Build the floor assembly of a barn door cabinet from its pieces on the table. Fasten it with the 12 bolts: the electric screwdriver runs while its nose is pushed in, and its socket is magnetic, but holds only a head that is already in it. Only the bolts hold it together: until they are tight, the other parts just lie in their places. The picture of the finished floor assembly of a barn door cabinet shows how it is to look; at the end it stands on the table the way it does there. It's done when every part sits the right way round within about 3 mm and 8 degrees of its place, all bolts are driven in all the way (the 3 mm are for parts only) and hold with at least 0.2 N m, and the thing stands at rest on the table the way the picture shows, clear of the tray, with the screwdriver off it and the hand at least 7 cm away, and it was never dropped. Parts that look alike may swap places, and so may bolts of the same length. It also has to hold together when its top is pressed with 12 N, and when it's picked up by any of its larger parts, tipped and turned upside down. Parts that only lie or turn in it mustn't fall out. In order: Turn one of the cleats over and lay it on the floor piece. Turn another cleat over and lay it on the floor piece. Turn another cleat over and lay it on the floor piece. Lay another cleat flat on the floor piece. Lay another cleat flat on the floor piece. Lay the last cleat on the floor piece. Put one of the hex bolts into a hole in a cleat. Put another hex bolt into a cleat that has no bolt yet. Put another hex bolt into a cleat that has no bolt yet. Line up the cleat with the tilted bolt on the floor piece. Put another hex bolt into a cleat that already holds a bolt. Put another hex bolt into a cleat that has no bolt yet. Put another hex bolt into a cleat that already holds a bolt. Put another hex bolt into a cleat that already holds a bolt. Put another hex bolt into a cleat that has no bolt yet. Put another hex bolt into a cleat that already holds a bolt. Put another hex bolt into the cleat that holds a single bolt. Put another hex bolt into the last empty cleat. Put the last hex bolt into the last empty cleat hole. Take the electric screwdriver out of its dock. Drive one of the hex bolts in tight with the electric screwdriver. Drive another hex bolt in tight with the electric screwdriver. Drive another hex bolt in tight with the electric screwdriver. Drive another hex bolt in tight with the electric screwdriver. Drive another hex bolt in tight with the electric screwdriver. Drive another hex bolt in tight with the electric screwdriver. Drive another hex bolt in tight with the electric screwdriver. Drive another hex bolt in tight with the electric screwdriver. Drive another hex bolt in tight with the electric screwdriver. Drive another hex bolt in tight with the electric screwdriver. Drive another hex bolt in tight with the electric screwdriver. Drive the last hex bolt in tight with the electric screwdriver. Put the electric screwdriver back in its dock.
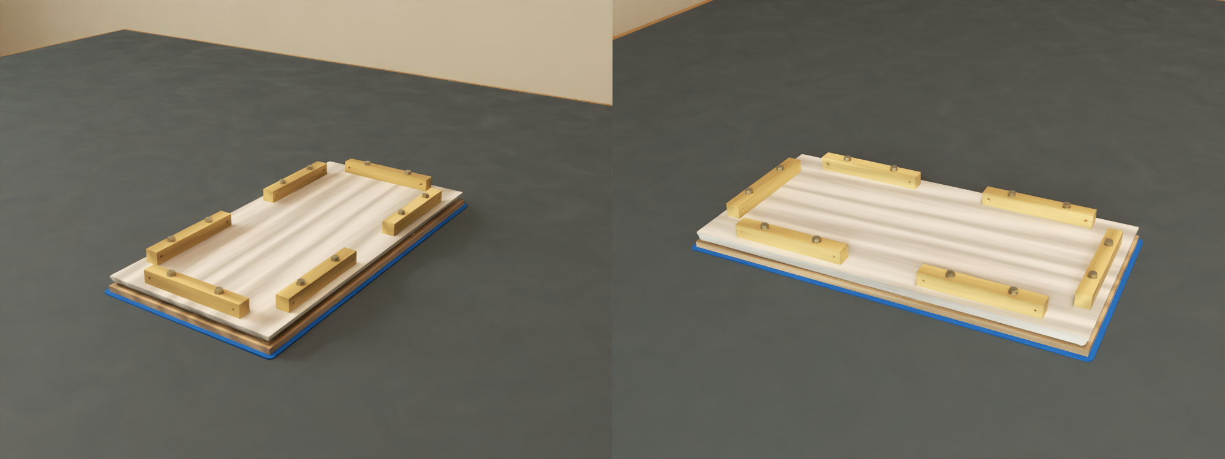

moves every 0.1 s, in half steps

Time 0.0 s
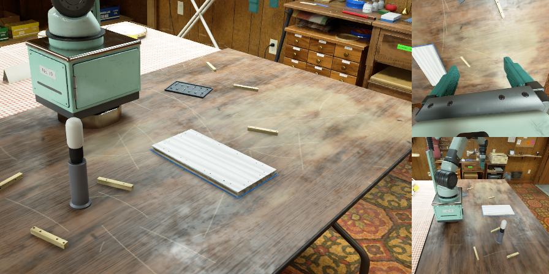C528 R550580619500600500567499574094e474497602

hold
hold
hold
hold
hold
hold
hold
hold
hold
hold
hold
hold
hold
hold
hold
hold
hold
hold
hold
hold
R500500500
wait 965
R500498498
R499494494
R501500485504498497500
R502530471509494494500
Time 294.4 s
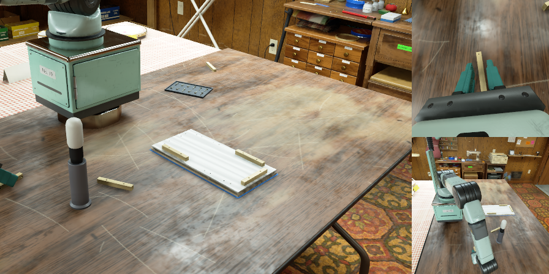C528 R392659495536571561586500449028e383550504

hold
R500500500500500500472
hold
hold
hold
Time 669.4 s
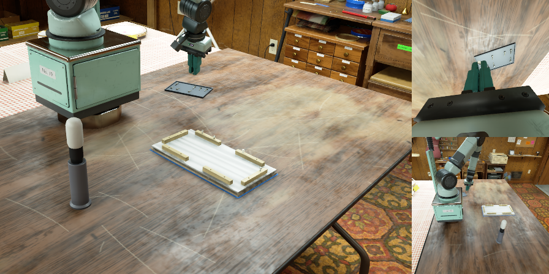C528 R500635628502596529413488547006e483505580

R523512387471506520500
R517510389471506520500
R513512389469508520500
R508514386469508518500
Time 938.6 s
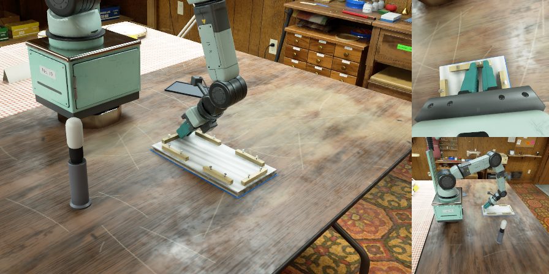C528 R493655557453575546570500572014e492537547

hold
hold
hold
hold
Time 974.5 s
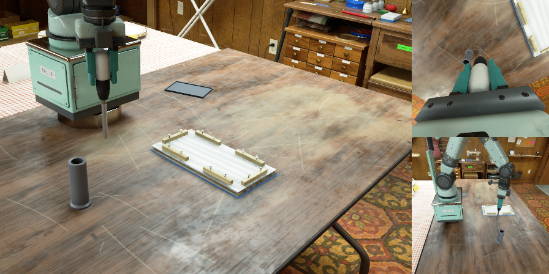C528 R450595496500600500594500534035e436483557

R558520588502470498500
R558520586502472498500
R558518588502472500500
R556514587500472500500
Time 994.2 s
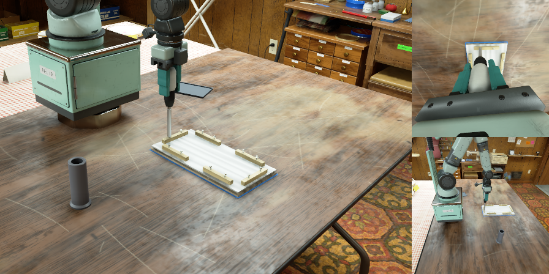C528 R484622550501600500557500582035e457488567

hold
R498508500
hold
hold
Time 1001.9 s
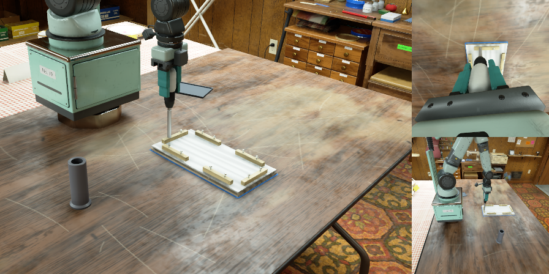C528 R484623550500600500557500582035e458488566

hold
hold
hold
hold
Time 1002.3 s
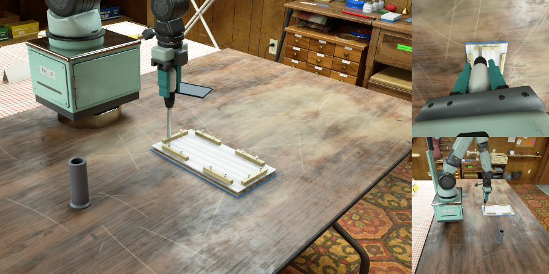C528 R484623550500600500557500582035e458488566

hold
hold
hold
hold
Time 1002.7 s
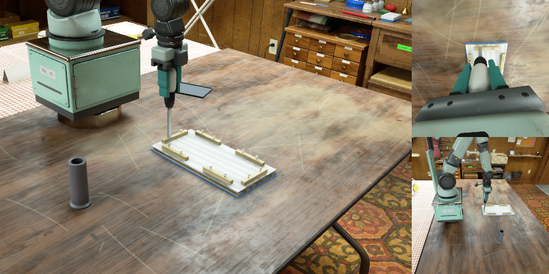C528 R484623550500600500557500582035e458488566

hold
hold
hold
hold
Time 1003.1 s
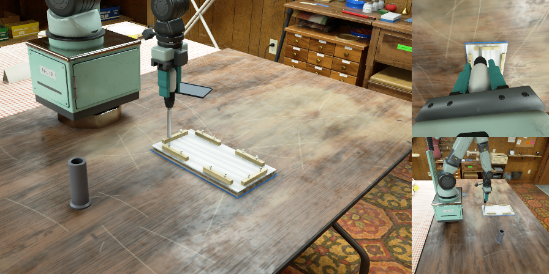C528 R484623550500600500557500582035e458488566

hold
hold
hold
hold
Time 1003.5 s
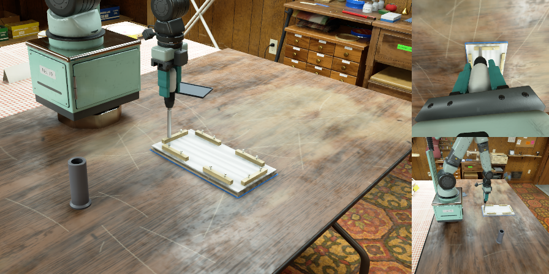C528 R484623550500600500557500582035e458488566

hold
hold
hold
hold
hold
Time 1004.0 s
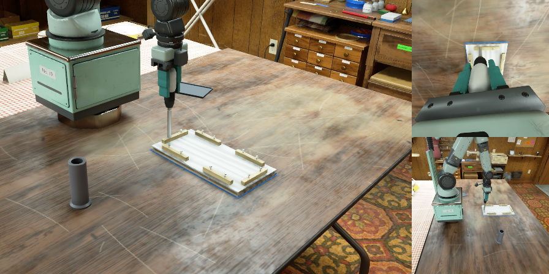C528 R484623550500600500557500582035e458488566

hold
hold
hold
hold
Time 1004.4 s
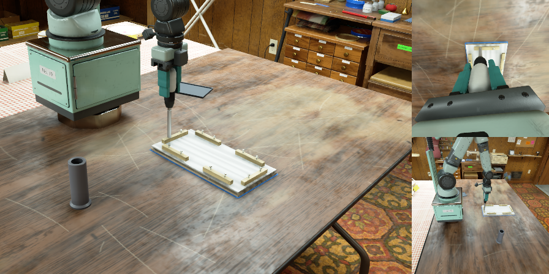C528 R484623550500600500557500582035e458488566

hold
hold
hold
hold
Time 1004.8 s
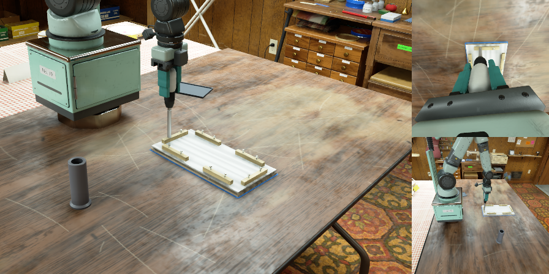C528 R484623550500600500557500582035e458488566

hold
R500500500
R500492500
R500482502
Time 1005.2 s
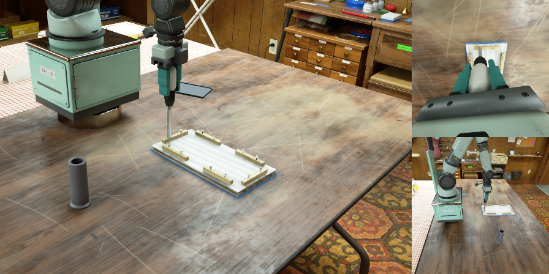C528 R484621550500600500557500582035e457488567

R503476504
R517472513
R531480520
R536490528
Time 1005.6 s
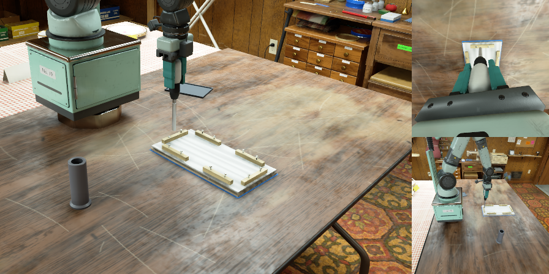C528 R488617553500600500557500582035e455486570

R536496526
R529500521
R521500514
R512500508
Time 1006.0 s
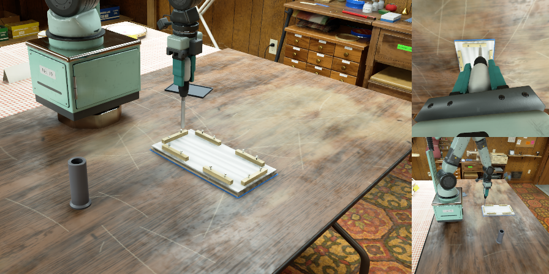C528 R493617557500600500557500582035e458487573

hold
hold
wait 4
R500498500500500502500
hold
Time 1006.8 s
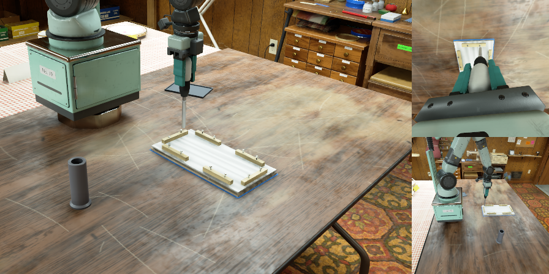C528 R493617557500600500557500582035e458487573

hold
hold
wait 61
R498500500
R495502503
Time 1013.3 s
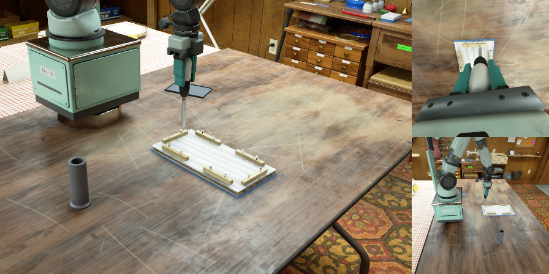C528 R493617557499600500557500582035e458487573

R493506505
R493506505
R495506505
hold
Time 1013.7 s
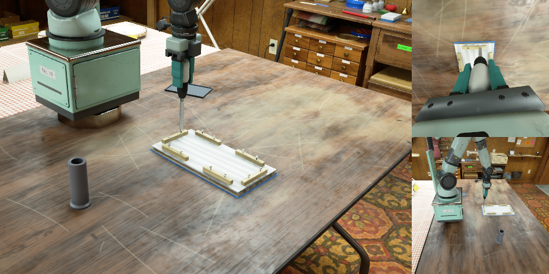C528 R492619558500600500557500582035e459487573

R498502500
R500502498
R500502500
R500502500
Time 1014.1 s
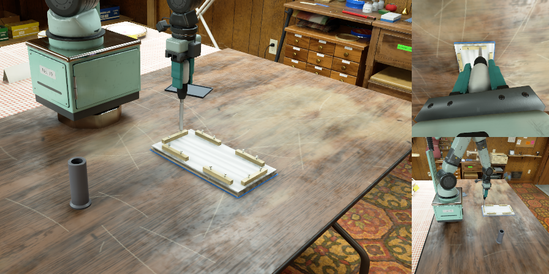C528 R492619558499600500557500582035e459487573

hold
R498504500
R498506500
R498508500
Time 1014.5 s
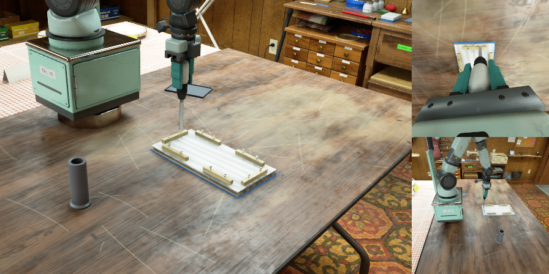C528 R492620558500600500557500582035e459488573

hold
R498508500
hold
hold
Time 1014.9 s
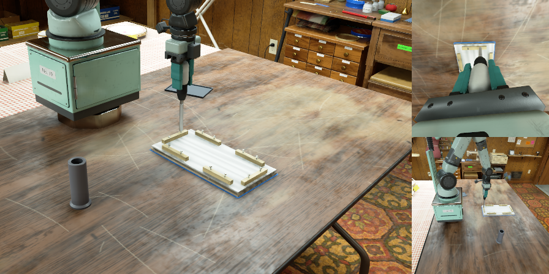C528 R492620558500600500557500582035e460488572

hold
hold
hold
hold
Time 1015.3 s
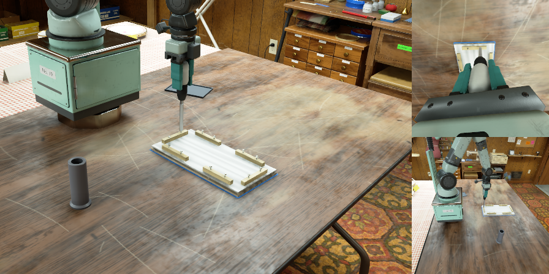C528 R492620558500600500557500582035e460488572

hold
hold
hold
hold
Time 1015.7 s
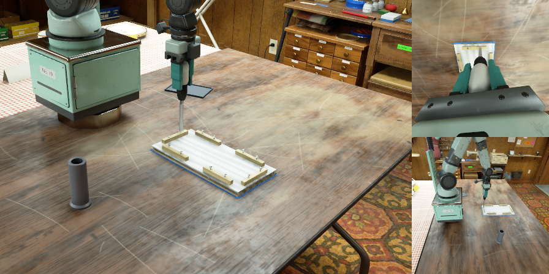C528 R492620558500600500557500582035e460488572

hold
hold
hold
hold
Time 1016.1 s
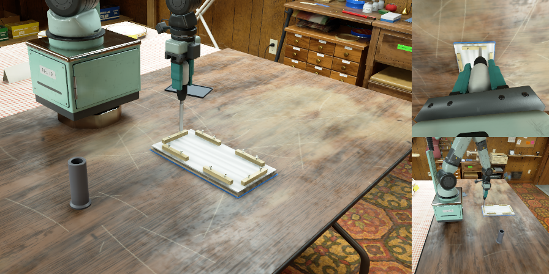C528 R492620558500600500557500582035e460488572

hold
hold
hold
R498506500
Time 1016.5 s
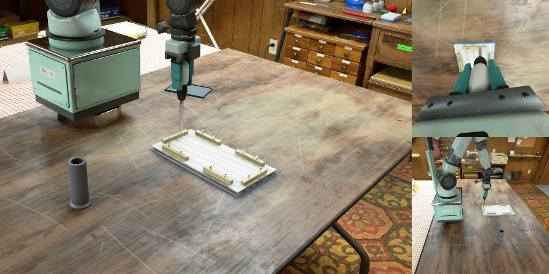C528 R492620558500600500557500582035e460488572

hold
R498508500
R498510500
R498510500
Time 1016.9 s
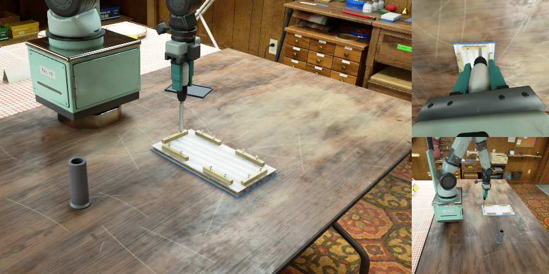C528 R492621558500600500557500582035e460488572

hold
hold
R500506500
hold
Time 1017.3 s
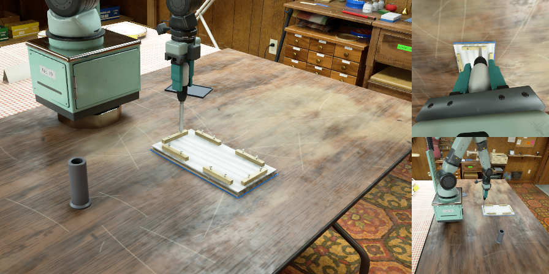C528 R492621558500600500557500582035e461488572

R498508500
hold
hold
hold
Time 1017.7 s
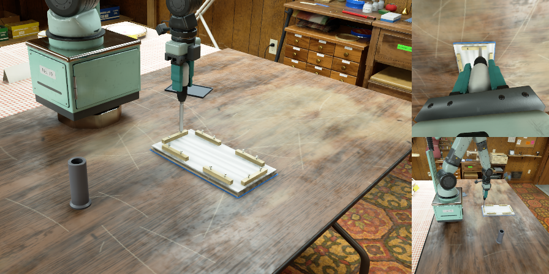C528 R492621558500600500557500582035e461488572

hold
R498508500
hold
hold
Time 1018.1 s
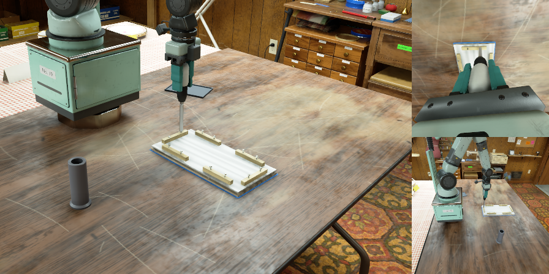C528 R492621558500600500557500582035e461489572

hold
R498508500
hold
hold
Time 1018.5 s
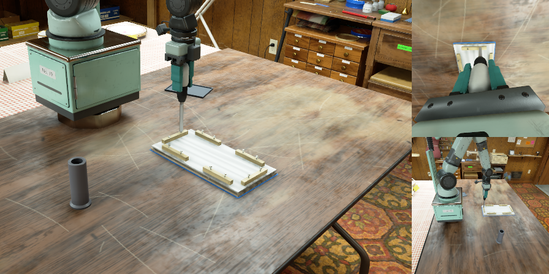C528 R492622558500600500557500582035e461489572

hold
R498506502
hold
R498508500
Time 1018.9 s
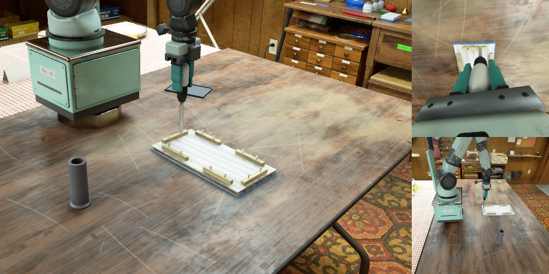C528 R492622558500600500557500582035e461489572

R498508500
hold
R498508502
hold
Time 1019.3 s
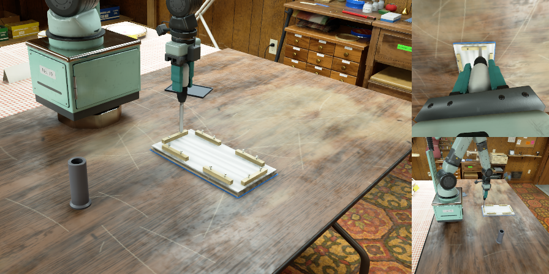C528 R492622558500600500557500582035e461489572

hold
R498508500
R496508501
hold
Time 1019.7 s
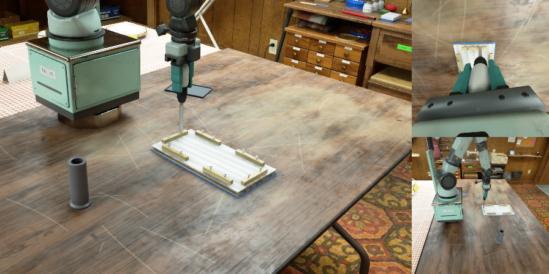C528 R492622558500600500557500582035e461489572

hold
hold
R498508500
hold
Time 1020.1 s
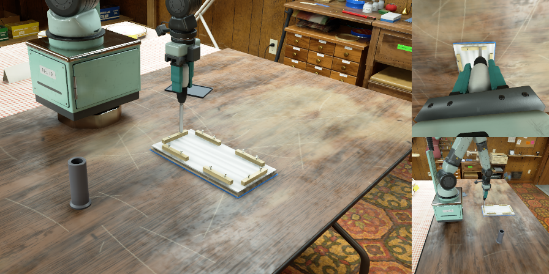C528 R492622558500600500557500582035e461489572

hold
R498508500
R500508500
hold
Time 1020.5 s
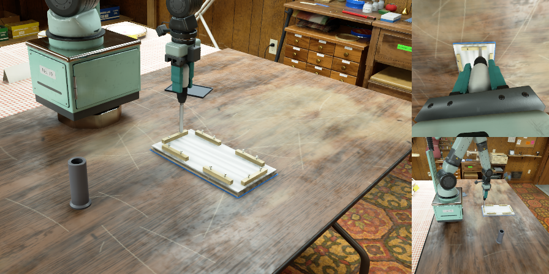C528 R492622558500600500557500582035e462489572

R500508500
hold
hold
R498508500
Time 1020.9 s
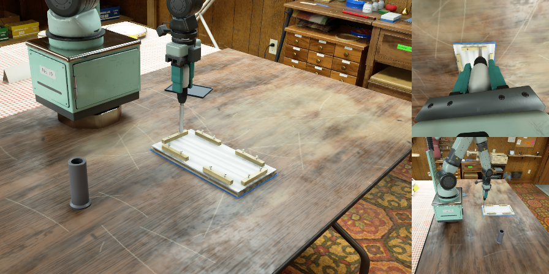C528 R492622558500600500557500582035e462489572

hold
hold
hold
R498508500
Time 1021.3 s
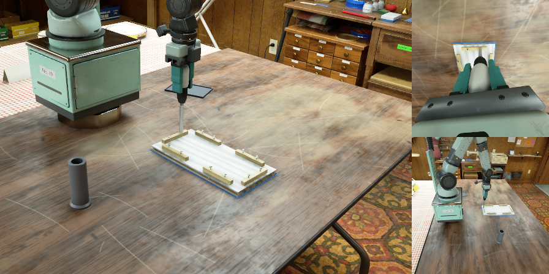C528 R492622558500600500557500582035e462489572

hold
hold
R498508500
hold
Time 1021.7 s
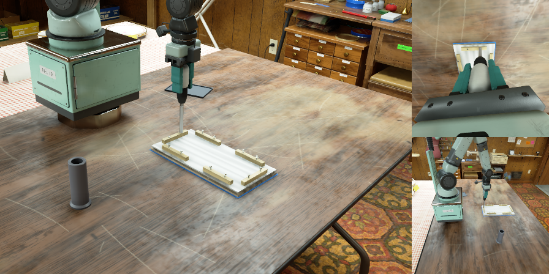C528 R492623558500600500557500582035e462489572

hold
hold
R498508500
hold
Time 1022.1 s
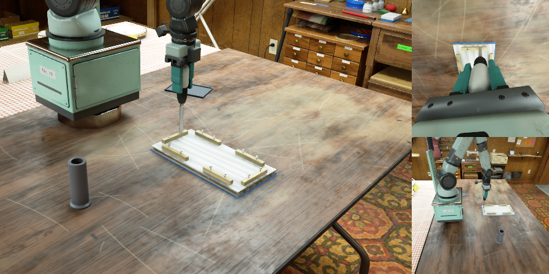C528 R492623558500600500557500582035e462489572

hold
hold
hold
hold
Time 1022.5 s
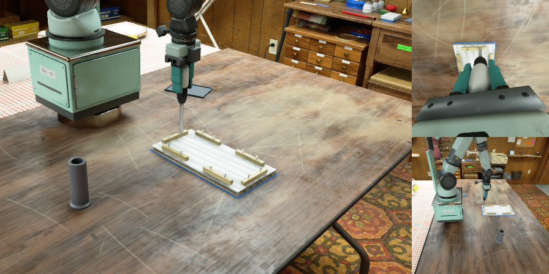C528 R492623558500600500557500582035e462489572

hold
hold
hold
hold
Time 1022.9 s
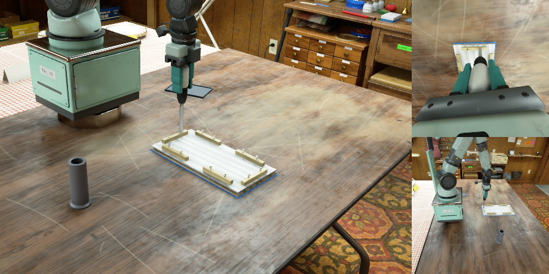C528 R492623558500600500557500582035e462489572

hold
hold
hold
hold
